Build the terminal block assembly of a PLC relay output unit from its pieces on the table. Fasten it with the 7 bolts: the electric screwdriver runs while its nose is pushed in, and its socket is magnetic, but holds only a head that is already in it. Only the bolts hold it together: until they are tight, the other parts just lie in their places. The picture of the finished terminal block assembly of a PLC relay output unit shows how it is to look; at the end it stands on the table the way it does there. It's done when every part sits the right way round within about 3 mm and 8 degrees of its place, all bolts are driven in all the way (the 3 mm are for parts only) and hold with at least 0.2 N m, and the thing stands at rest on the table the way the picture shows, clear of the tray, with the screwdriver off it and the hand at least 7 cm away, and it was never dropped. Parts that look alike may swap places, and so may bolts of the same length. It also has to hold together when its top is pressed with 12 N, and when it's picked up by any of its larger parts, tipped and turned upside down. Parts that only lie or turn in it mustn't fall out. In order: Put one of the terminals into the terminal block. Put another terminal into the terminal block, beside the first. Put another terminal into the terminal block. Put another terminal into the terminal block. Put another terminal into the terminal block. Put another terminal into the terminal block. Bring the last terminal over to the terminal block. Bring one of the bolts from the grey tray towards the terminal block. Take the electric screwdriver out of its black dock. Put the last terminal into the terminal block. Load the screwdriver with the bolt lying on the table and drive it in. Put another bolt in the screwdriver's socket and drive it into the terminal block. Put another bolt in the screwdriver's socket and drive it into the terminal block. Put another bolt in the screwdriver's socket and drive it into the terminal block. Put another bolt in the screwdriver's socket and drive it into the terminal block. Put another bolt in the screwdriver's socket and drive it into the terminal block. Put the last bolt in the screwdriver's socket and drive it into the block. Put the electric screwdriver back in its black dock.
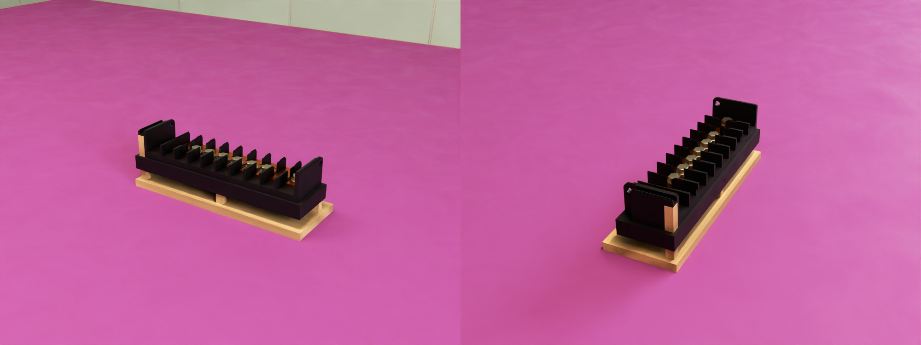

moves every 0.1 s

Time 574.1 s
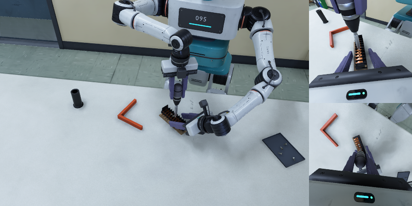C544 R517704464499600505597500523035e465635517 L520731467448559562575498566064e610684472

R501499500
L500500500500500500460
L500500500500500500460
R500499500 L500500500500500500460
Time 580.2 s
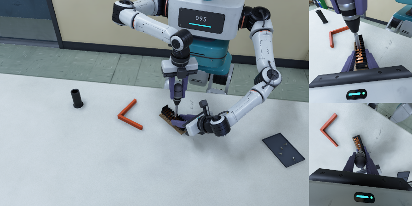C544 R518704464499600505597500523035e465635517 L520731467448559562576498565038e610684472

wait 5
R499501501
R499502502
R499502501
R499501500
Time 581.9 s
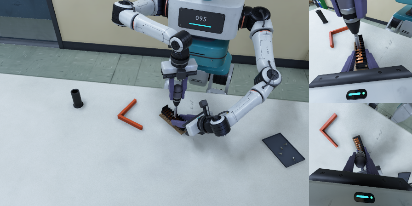C544 R517705464499600505597500522035e464635517 L520731467448559562576498565038e610684472

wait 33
R500502500
R499502499
R499501499
R500501498
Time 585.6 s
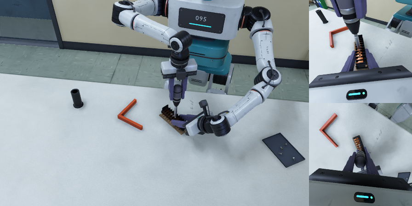C544 R517705464499600506597499523035e464636517 L520731467448559562576498565038e610684472

R501501498
R502501500
R503499502
R502498502
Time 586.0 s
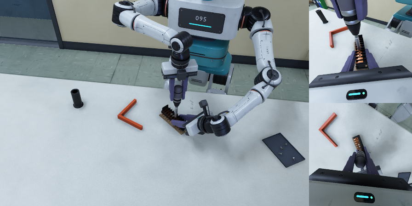C544 R518706464499600505597500522035e465636517 L520731467448559562576498565038e610684472

R500498502
R498499503
R497499502
R497499500
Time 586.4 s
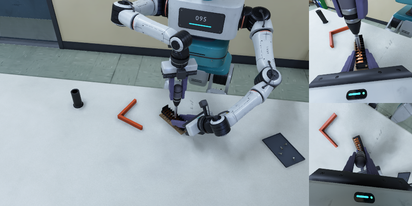C544 R517705464499600505597500523035e463635517 L520731467448559562576498565038e610684472

R498500499
R499500499
R501500499
R501500500
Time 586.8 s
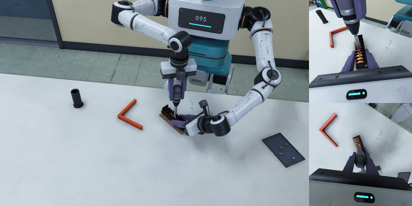C544 R517706464499600505597499522035e464636517 L520731467448559562576498565038e610684472

R501500501
R500500500
R500500500
hold
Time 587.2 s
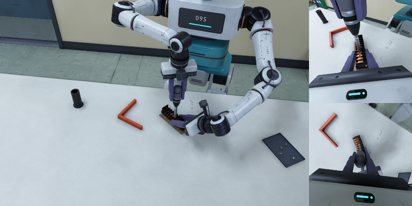C544 R517706464499600505597500523035e464636517 L520731467448559562576498565038e610684472

hold
hold
hold
hold
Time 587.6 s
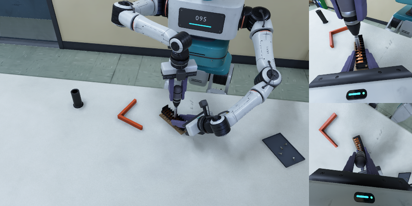C544 R517706464499600505597500523035e464636517 L520731467448559562576498565038e610684472

hold
hold
hold
hold
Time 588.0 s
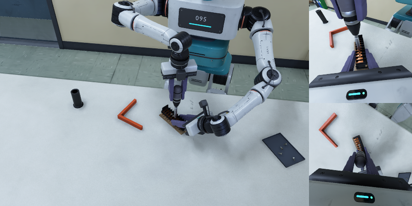C544 R517706464499600505597500523035e464636517 L520731467448559562576498565038e610684472

hold
hold
hold
hold
hold
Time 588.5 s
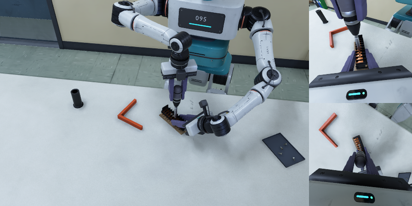C544 R517706464499600505597500523035e464636517 L520731467448559562576498565038e610684472

hold
hold
hold
hold
hold
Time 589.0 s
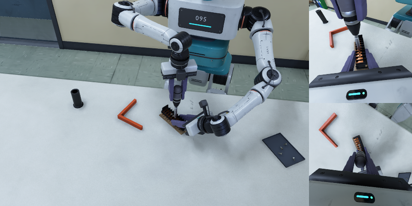C544 R517706464499600505597500523035e464636517 L520731467448559562576498565038e610684472

hold
hold
hold
hold
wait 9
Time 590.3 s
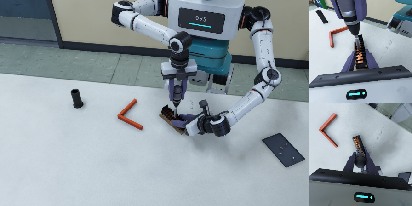C544 R517706464499600505597500523035e464636517 L520731467448559562576498565038e610684472

hold
hold
R500500500
R501501500
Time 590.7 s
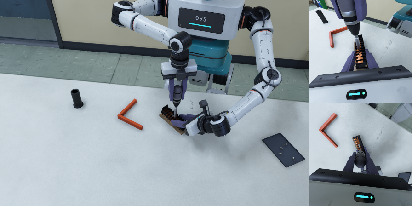C544 R517706464499600505597500523035e464636517 L520731467448559562576498565038e610684472

R501501500
R500502499
hold
R500501498
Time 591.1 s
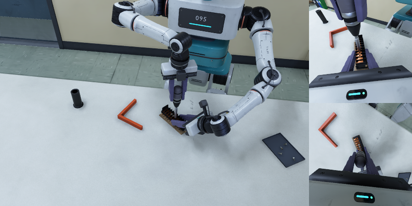C544 R517706464499600505597499523035e464636517 L520731467448559562576498565038e609684472

R501502498
R502501499
R503501501
R502501502
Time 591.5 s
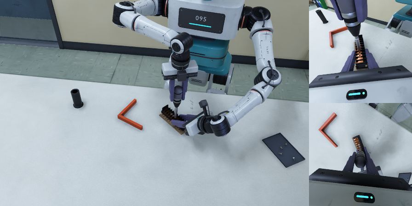C544 R518706464498600506597500522035e465636516 L520731467448559562576498565038e610684472

R500501503
R499501503
R498501502
R498501500
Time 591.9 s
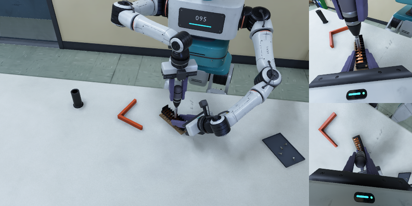C544 R518706464499600504597500523035e463636517 L520731467448559562576498565038e610684472

R498501499
R500502499
R501502500
R501502500
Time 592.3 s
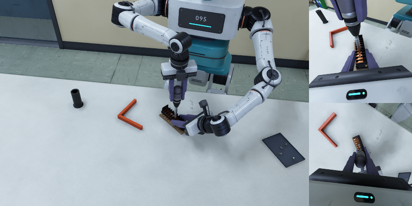C544 R518707464499600505597499522035e464636517 L520731467448559562576498565038e610684472

R501503501
R501504501
R500505500
R500505500
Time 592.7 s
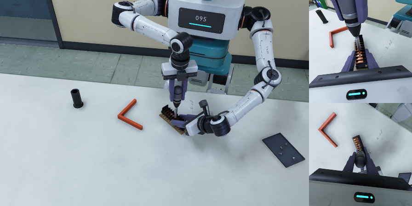C544 R518707464499600505597500523035e464636517 L520731467448559562576498565038e609684472

hold
hold
R500504500
hold
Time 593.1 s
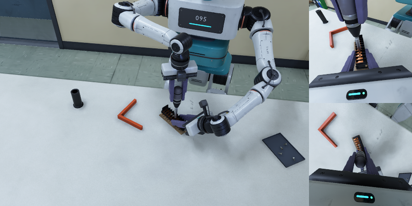C544 R518707464499600505597500522035e464637517 L520731467448559562576498565038e609684472

R499504500
R500504500
hold
R500505500
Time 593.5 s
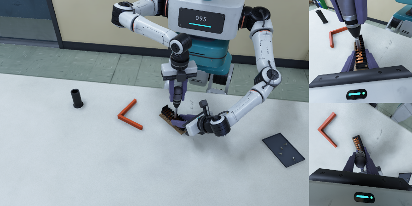C544 R518708464499600505597500522035e464637517 L520731467448559562576498565038e609684472

hold
R500504500
hold
R501504500
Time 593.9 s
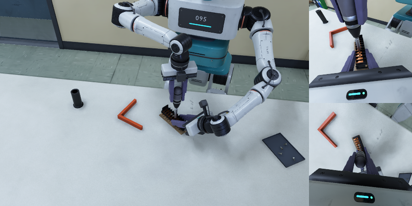C544 R518708464499600505597500522035e464637517 L520731467448559562576498565038e609684472

hold
R501505500
L500501500499500499500
R500505501
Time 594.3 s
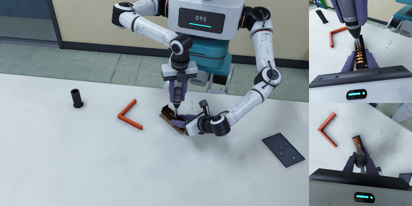C544 R518708464499600505597500522035e464637516 L520731467448559562576498565039e610684472

hold
R499504500
hold
R500504500
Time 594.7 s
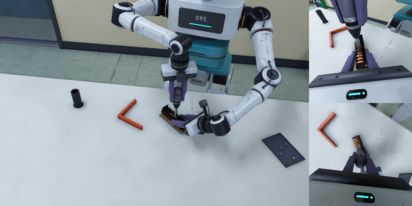C544 R518708464499600505597500523035e464637517 L520731467448559562576498565038e610684472

R500504500
hold
hold
hold
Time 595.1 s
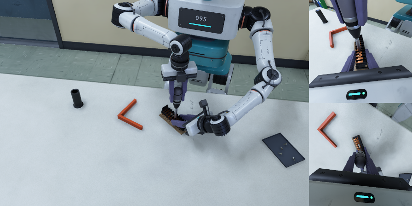C544 R518708464499600505597500523035e464637517 L520731467448559562576498565038e610684472

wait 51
R500503500
R500501499
R500499500
R500498500
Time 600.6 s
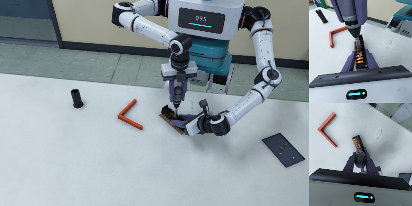C544 R518708464499600505597500523035e464637517 L520731467448559562576498565038e610684472

R500495500
R500493499
R499489499
R499489500
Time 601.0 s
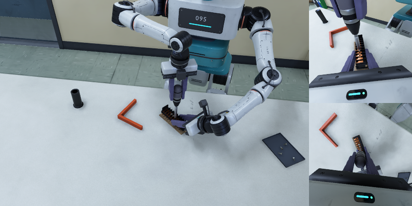C544 R517705464499600505597499523035e464636517 L520731467448559562576498565038e610684472

R499493500
R500496499 L500501500499500499526
hold
hold
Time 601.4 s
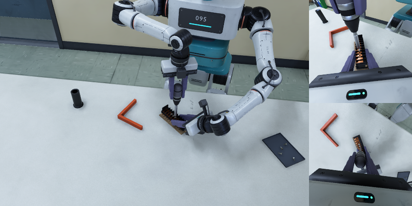C544 R517703464499600505597500523035e465635517 L520731467448560561576498565039e610684472

hold
hold
hold
L500499500
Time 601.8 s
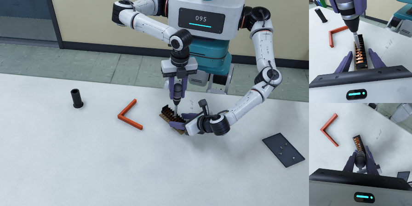C544 R517703463499600505597500523035e465635517 L520732467449560561576498565064e610683472

R500496500 L501496498
R500491499 L503492495
R498485495 L507486492500499500500
R494480490 L510480489501498499500
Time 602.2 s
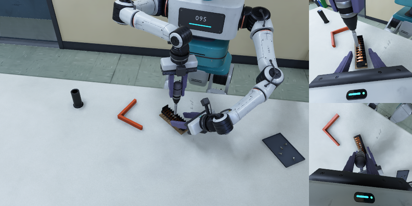C544 R516699462499600505597500522035e465634517 L522727464448560561575498566064e611682472

R488475481 L517476487503496494500
R483472474 L524476486505492488460
R482473472 L530479486507487482460
R483477473 L536484486509482477460e524477497
